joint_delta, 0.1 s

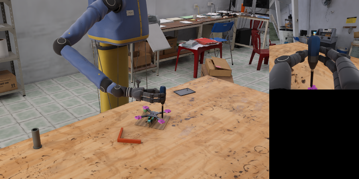R joints 28 65 -54 84 17 24 158, 907 -507 216, 84 54 0, 54 -84 1, 28, tips 0 -28 177, 15 22 178, -15 22 178. Torso joints 807. Base. Camera 1926 -1694 893, -67 64 -38, 69 72 0

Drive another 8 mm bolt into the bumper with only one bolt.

R502499498500492496499485t500524491i500481493m500482493
